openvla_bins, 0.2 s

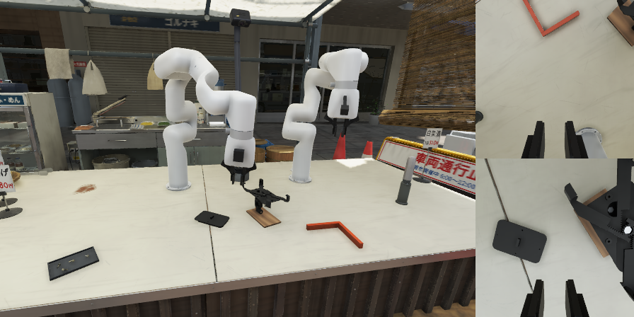R 0 65 832, -8 92 39, 99 11 -7, 21. L 387 -108 899, -2 96 29, -94 -11 31, 20. Camera 491, 2 -96 -29

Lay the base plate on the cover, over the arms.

103 148 136 120 148 132 61 128 128 128 128 128 128 57
